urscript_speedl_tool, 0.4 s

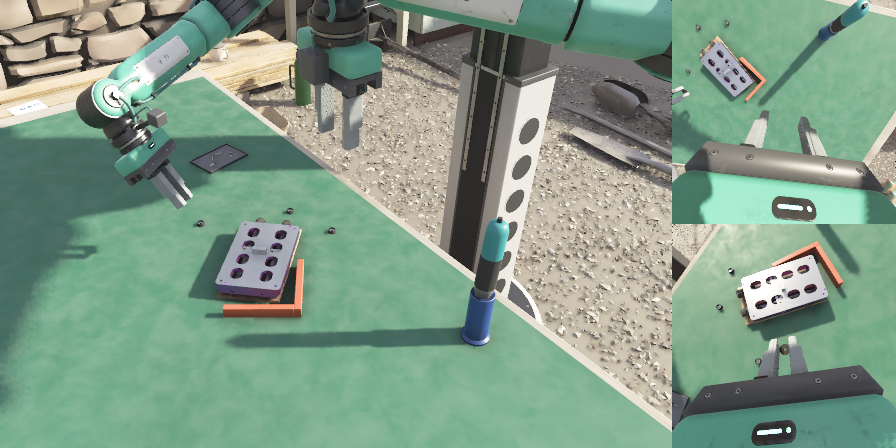R -281 646 955, 55 82 -16, -28 0 -96, 15. L 3 381 716, 0 100 1, 58 1 -82, 44. Base. Camera 1527, 0 59 80, 100 0 0

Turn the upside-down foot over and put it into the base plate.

speedl(in_tool([0.002, -0.001, -0.002, 0.00, 0.00, 0.01]), a=5) # right
rq_move(233) # right
speedl(in_tool([0.000, -0.003, 0.000, 0.02, 0.00, 0.01]), a=5) # left
rq_move(153) # left
set_base([0.000, 0.000, 0.000])
